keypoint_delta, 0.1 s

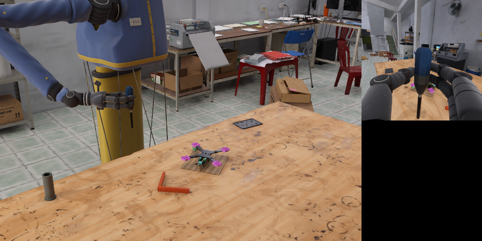R -232 586 1686, 100 0 1, 1 0 -100, 28, tips 0 -25 176, 15 25 178, -15 25 178. Base. Camera 893, 0 38 93, 100 0 0

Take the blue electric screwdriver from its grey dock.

R500499500500501486500501515t500524491i500483494m500481493 B490562503
